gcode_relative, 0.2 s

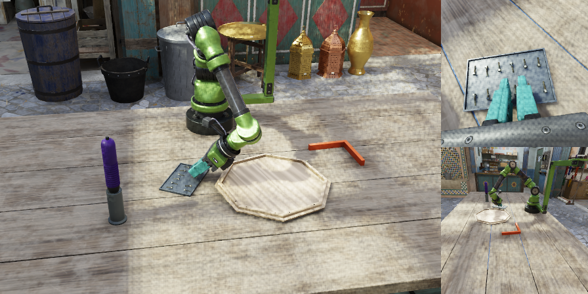R 341 -89 791, -32 -63 -71, -89 45 0, 13. Camera 1481 -205 1527, -86 14 -50, 16 99 1

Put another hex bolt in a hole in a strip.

G91 G1 X0.0 Y0.0 Z-2.6 A-0.1 B-0.1 C-0.5 S13.1
